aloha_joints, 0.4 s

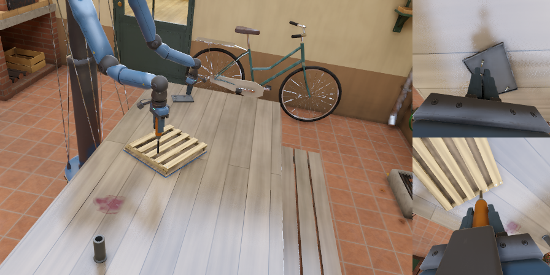R joints 10 27 72 1 -99 -70, 593 -304 234, 1 2 -100, 86 -51 0, 30. L joints 42 15 55 -5 -76 141, 360 492 43, -14 -1 -99, 3 -100 0, 7. Torso joints 845. Base. Camera 1273 -1474 1065, -30 79 -54, 90 42 12
[0.729, 0.267, 0.952, -0.090, -1.331, 2.468, 0.08, 0.178, 0.477, 1.255, 0.022, -1.728, -1.215, 0.32, 0.845, 0.000, 0.000, 0.000]

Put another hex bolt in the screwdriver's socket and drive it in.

[0.728, 0.266, 0.955, -0.090, -1.332, 2.467, 0.09, 0.187, 0.481, 1.240, 0.003, -1.720, -1.253, 0.01, 0.845, 0.000, 0.000, 0.000]
